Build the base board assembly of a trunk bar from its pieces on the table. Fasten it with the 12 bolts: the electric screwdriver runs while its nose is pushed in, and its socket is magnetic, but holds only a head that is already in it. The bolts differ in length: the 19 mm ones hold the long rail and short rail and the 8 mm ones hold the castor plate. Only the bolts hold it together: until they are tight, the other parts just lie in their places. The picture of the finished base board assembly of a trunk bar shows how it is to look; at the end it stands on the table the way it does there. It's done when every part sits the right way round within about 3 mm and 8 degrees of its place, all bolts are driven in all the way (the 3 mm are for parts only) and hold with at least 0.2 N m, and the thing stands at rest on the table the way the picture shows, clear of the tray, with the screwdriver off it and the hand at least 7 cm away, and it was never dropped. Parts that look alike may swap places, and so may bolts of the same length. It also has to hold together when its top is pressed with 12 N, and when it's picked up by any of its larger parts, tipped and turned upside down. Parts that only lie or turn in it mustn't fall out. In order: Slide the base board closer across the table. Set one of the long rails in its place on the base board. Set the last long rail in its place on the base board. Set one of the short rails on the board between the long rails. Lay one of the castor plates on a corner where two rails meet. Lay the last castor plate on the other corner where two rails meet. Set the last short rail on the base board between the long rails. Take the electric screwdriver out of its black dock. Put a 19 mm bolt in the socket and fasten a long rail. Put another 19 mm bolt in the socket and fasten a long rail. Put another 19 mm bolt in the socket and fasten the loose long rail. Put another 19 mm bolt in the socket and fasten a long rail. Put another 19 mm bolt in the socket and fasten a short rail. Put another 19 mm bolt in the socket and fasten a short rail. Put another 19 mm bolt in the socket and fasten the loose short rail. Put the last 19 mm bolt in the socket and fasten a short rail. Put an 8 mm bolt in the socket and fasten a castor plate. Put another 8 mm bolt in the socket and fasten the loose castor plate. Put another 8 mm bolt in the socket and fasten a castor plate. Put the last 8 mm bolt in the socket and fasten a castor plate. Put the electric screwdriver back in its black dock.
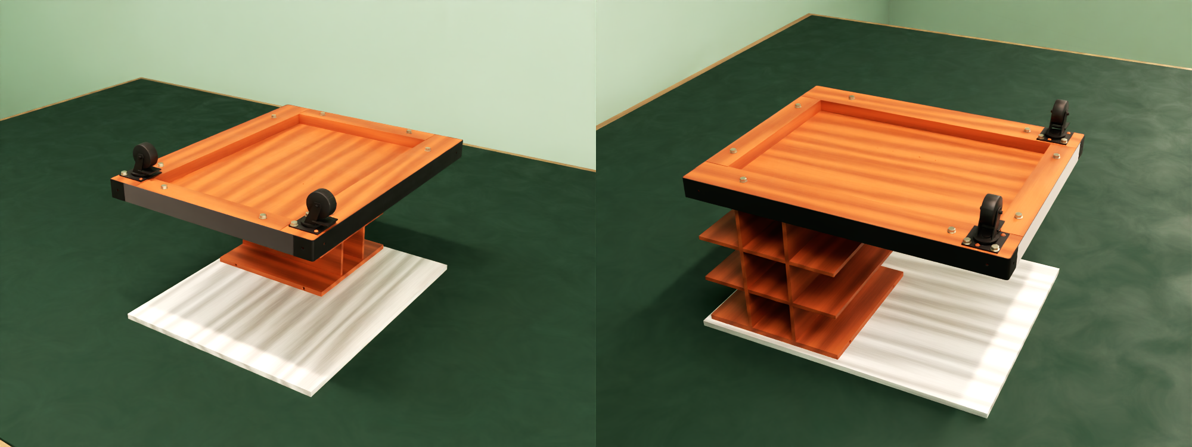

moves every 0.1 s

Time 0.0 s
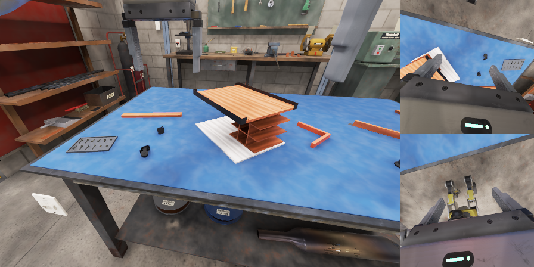C533 R548510289500600500598500481110e603489255 L485516337500600500402500518110e431494302 E510532

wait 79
R500499500 L500499500
R500495500e500495500 L500495500e500495500
R500488500e500488500 L500488500e500488500
R500482500e500481500 L500481500e500481500
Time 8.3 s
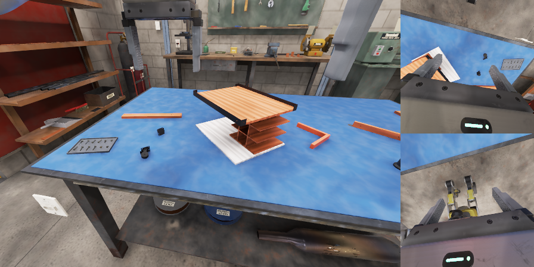C533 R549510289500600500598500481110e603489255 L485516337500600500402500518110e431494302 E510532

R500477500e500476500 L500477500e499476500
R500472500e501471500 L500473500e499471500
R500468500e501468500 L500469500e499468501
R500466500e502464501 L500466500e498465502
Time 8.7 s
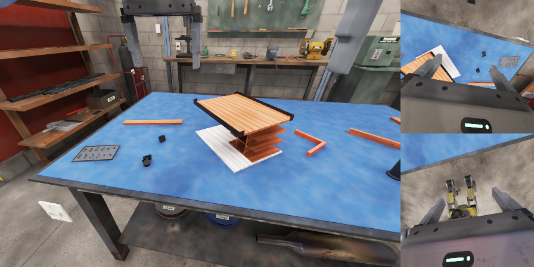C533 R549508289500600500598500481110e602487254 L485514337500600500402500518110e432492301 E510532

R500466500e504461502 L500465500e497462504
R500466500e506460504 L501465500e495461506
R500467500e508460507 L501467500e493461508
R500469500e510462510 L501470500e491462510
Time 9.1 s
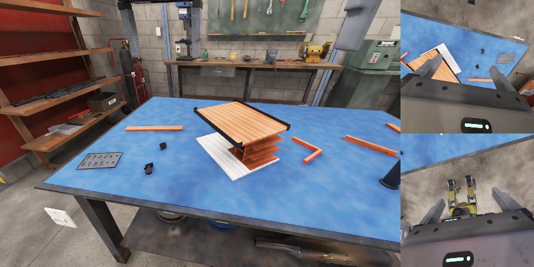C533 R548503289499600500598501481110e600484252 L485509337501600500402501518110e434489299 E510532

R500473499e512465513 L500474501e489465512
R500479500e513470514 L500479501e488470513
R500485500e514476515 L501485501e488476514
R500492500e513484514 L501492501e489483513
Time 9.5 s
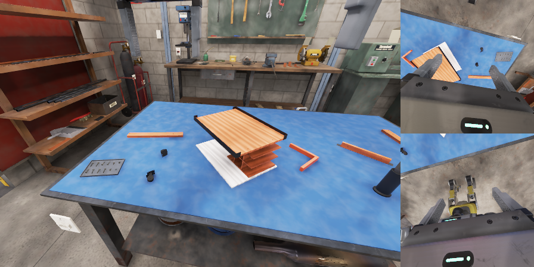C533 R548504289499600500598501481110e600484252 L485510337501600500402501519110e433490299 E510532

R501497500e511490510 Le490490510
hold
hold
hold
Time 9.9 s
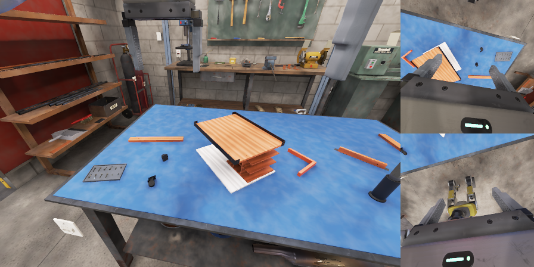C533 R549510289500600500598500481110e603488255 L485516337500600500402500518110e431493302 E510532

hold
hold
hold
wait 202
E490501
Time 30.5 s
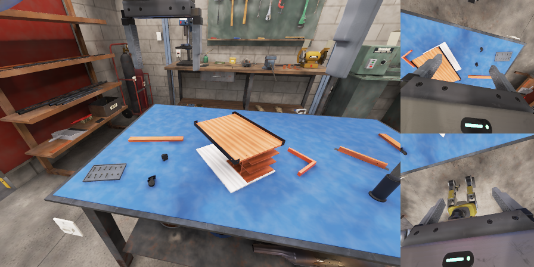C533 R549509289500600500598500481110e602488255 L485515337500600500402500518110e431493301 E510532

E466505
E433509
E401513
E380516
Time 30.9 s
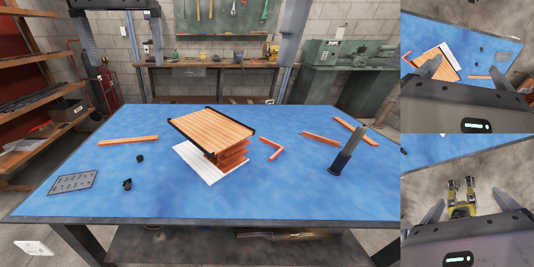C534 R534508298500600500600500504110e594488277 L461515331500600500400500496110e417493284 E497534

E375517
E388515
E416511
hold
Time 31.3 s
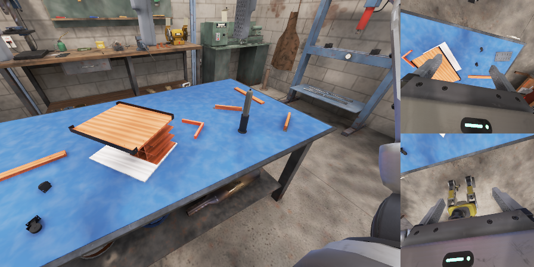C538 R498507306500600500587500550110e561486316 L418513301500600500414500450110e401491239 E469537

hold
hold
hold
hold
hold
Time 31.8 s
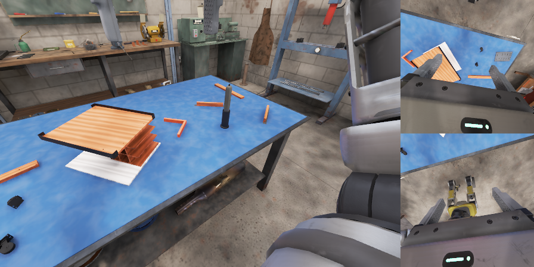C539 R492507306500600500582500557110e554486320 L413513295500600500418500443110e401491232 E465538

hold
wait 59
B506500500
B519500500
B535500500
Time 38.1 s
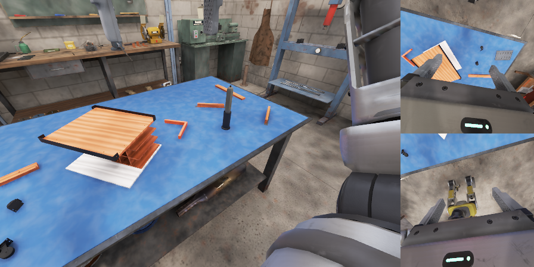C538 R492507306499600500582500557110e555486319 L413513295500600500418500443110e401491231 E465538

L498502503 B548500500
B556500500
B558500499
B554500499
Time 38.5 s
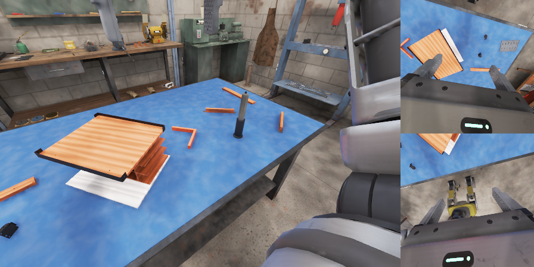C539 R492507306500600500582500557110e554486320 L413513295500600500418500443110e401491232 E465538

B545500500
B531500500
B515500500
hold
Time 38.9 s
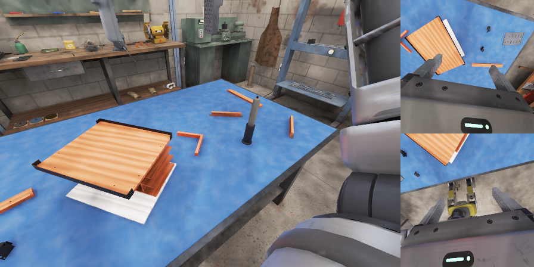C539 R492507306500600499583500556110e555486320 L413513295500600500418500443110e401491231 E465538

hold
hold
hold
hold
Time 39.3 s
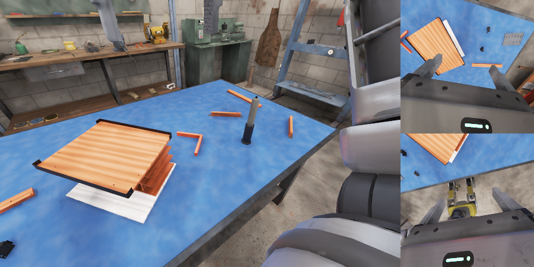C539 R492507306500600500582500557110e554486320 L413513295500600500418500443110e401491232 E465538

hold
hold
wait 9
R500500500500500500497
R498503503500504500500
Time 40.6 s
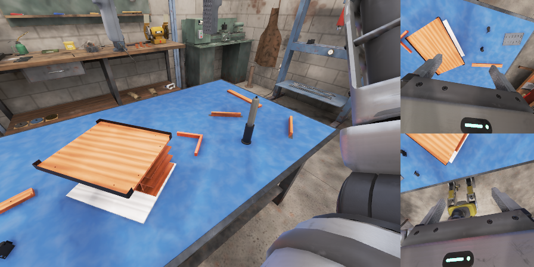C539 R492507306500600500582500557107e554486320 L413513295500600500418500443110e401491232 E465538

R495508508500510500494e503496496
R490515515500517500500e506492492
R487521520500523500495e503493493
R485524524500527500500
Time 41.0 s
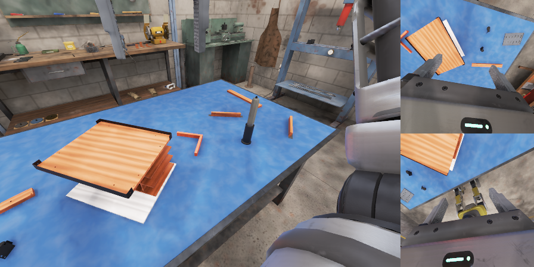C539 R488514313500600500595500531096e555484318 L413513295500600500418500443110e401491232 E465538

R484524526500529500494
R484524526500529500500
R484524524501528500494e491502503
R484524524501528501500
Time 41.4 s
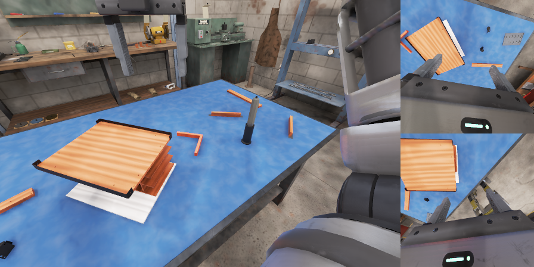C539 R481524324500600500599500489084e552485320 L413513295500600500418500443110e401491232 E465538

R484524523501528501495
R484525524500528500500
R484525524500528500494e485503503
R484525524500529500500
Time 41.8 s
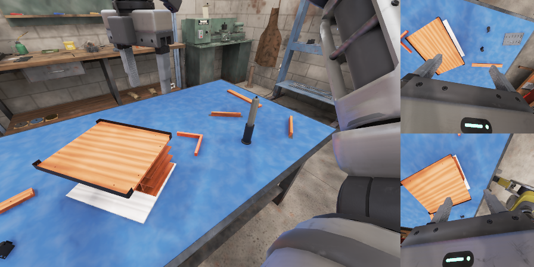C539 R474535334500600499586500449073e546487322 L413513295500600500418500443110e401491232 E465538

R485524524501529500494
R485525525501528501500
R485526525500528501495
R485526525500528500500
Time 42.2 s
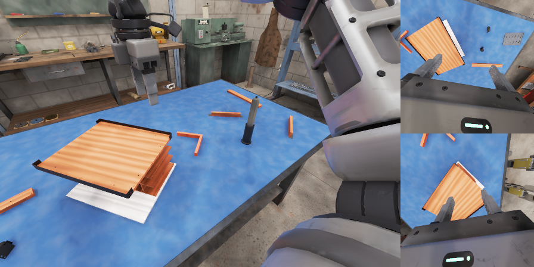C539 R469545344500600499562500421062e538491324 L413513295500600500418500443110e401491232 E465538

R484525524500528500494
R483524524501528500500e476510502
R484524526501529500494e477516504
R485524527501529501500
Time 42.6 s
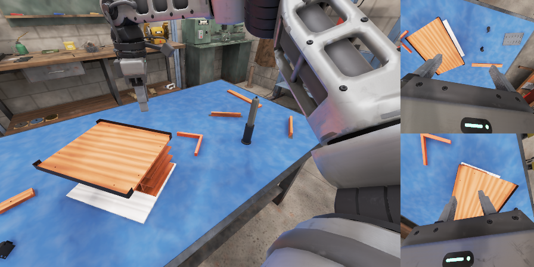C539 R461557356500600500518500402050e528496326 L413513295500600500418500443110e401491232 E465538

R486525526500528501496
R487524525500527500500
R487522523501525500500e477527503
R489518518501520500500
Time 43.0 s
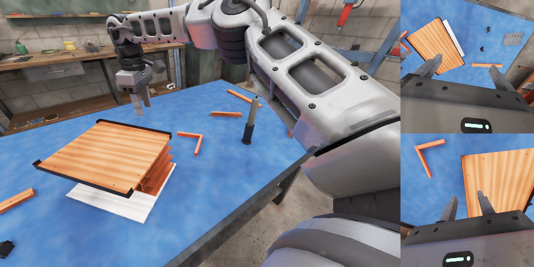C539 R456566366500600500480500402046e518506328 L413513295500600500418500443110e401491232 E465538

R493513513500514500500
R496506507500508500500
R498502502501503500503
hold
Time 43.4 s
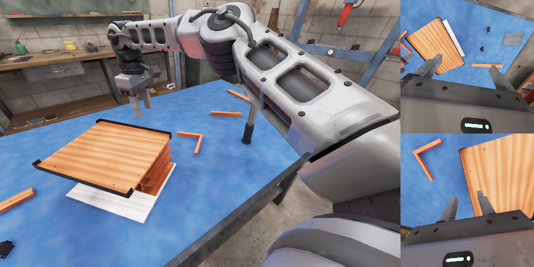C539 R454569369500600500470500405049e513511327 L413513295500600500418500443110e401491232 E465538

hold
R500500501500500500495
hold
hold
R500500499
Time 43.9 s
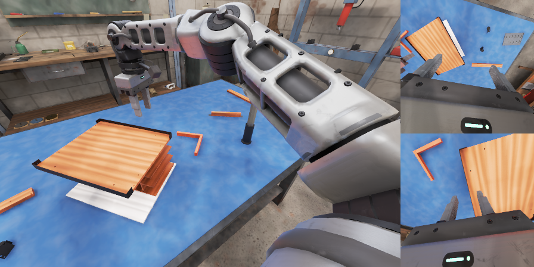C539 R454569369500600500469500405044e513511327 L413513295500600500418500443110e401491232 E465538

hold
hold
hold
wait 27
R500500500500500500493
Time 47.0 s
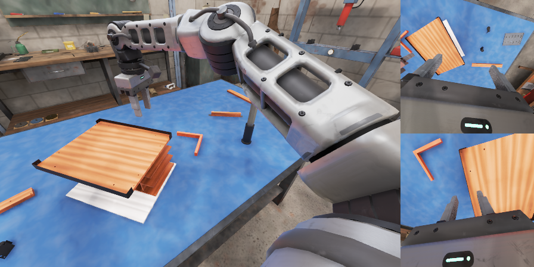C539 R454569369500600500470500405044e513511327 L413513295500600500418500443110e401491232 E465538

R500505500
R500512500500500500489
R500520500
R500526500500500501496
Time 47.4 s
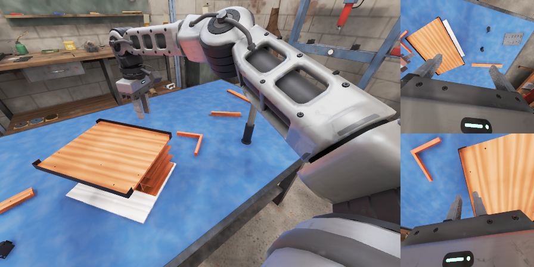C539 R454573369500600500470500405026e514513328 L413513295500600500418500443110e401491232 E465538

R500526500
R500521501
R499515501
R499513501
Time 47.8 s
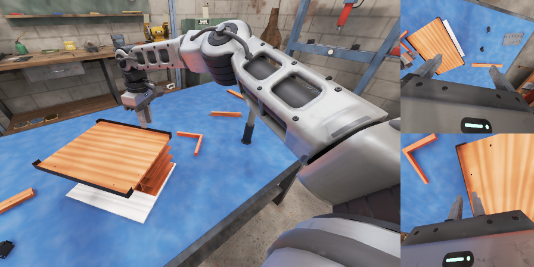C539 R454583369499600500470500405022e514517330 L413513295500600500418500443110e401491232 E465538

R499512501
R500511501
R499507500
hold
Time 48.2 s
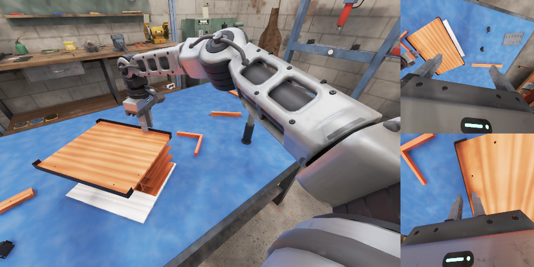C539 R454587369499600500470500405022e513519330 L413513295500600500418500443110e401491232 E465538

hold
R500500500500500500478
hold
hold
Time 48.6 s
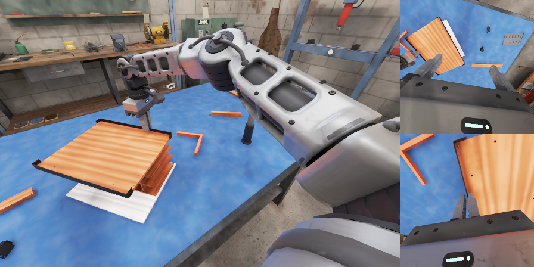C539 R454587369499600500470500405008e513519330 L413513295500600500418500443110e401491232 E465538

hold
hold
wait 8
R503500499500501500500
R507500493500504500500
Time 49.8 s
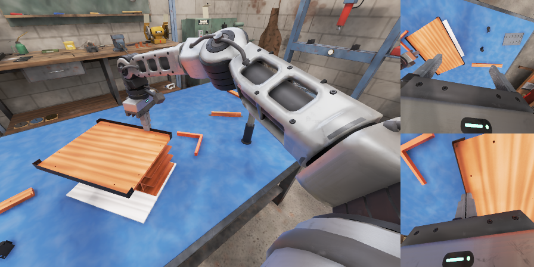C539 R454587369499600500470500405000e514519330 L413513295500600500418500443110e401491232 E465538

R513500485500506500500
R516500479500508499500e526488507
R517500476499509499500
R517500477499509500500
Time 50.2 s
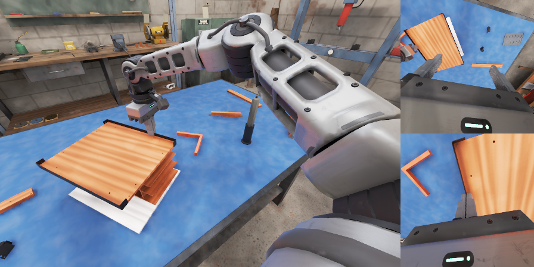C539 R459587362499600501460501409000e523514332 L413513295500600500418500443110e401491232 E465538

R518501476499509500500
R518501474499509500500
R518501472499509499500
R517501473499509499500e521497503
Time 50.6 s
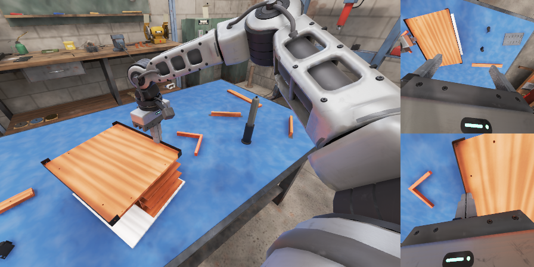C539 R467587352499600501447500415000e533509333 L413513295500600500418500443110e401491232 E465538

R517500474498509499500
R516500474498509500500
R516500474499509500500
R515500474499508499500
